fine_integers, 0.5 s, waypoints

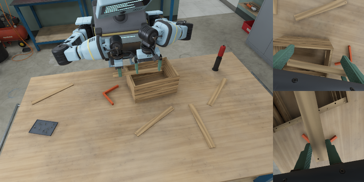R 423 -50 209, 0 -1 -100, 100 1 0, 33. L 549 105 313, 0 0 -100, 0 -100 0, 110. Base. Camera 1275 -36 931, -68 7 -73, 14 99 -4
42257,-5013,20923,22054,22238,-182,3276,54883,10533,31272,-31408,-72,-30,11000,0,0,0

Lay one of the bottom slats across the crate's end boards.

36441,4028,19926,20530,23744,-158,0,54885,10526,31247,-31415,-69,-39,11000,1,1,0
